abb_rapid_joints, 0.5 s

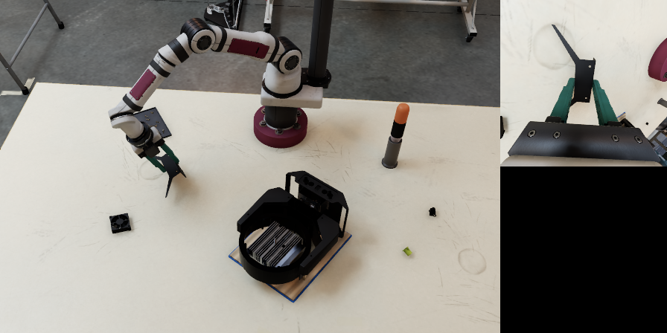R joints 54 53 78 -23 87 -111, 233 -310 61, -21 36 -91, -46 78 42, 35. Camera 1338 30 1267, -68 -6 -73, -9 100 0
MoveAbsJ [54.5,53.3,78.2,-22.9,86.5,-111.5], vmax, fine, tool0;
g_MoveTo 34.7;

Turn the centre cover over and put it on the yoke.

MoveAbsJ [43.6,41.5,89.6,-17.1,86.2,-107.9], vmax, fine, tool0;
g_MoveTo 24.8;
